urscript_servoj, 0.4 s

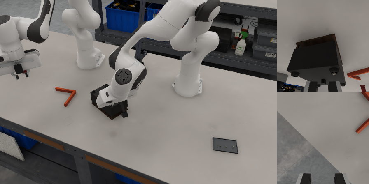R joints 5 6 -3 122 0 53 -47, 615 -336 1018, -1 0 -100, -76 65 0, 33. L joints -23 22 49 134 16 42 -119, 469 92 887, -33 -35 -88, 75 -66 -2, 15. Camera 1274 567 1697, -71 -31 -63, -41 91 1
servoj([0.0904, 0.1103, -0.0448, 2.1259, 0.0049, 0.9215, -0.8267]) # right
rq_move(151) # right
servoj([-0.3964, 0.3927, 0.8468, 2.3304, 0.2751, 0.7333, -2.0702]) # left
rq_move(207) # left

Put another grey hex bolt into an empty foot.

servoj([0.0907, 0.1101, -0.0447, 2.1259, 0.0038, 0.9213, -0.8258]) # right
servoj([-0.5078, 0.2348, 0.8381, 2.4543, 0.4789, 0.7359, -1.8876]) # left
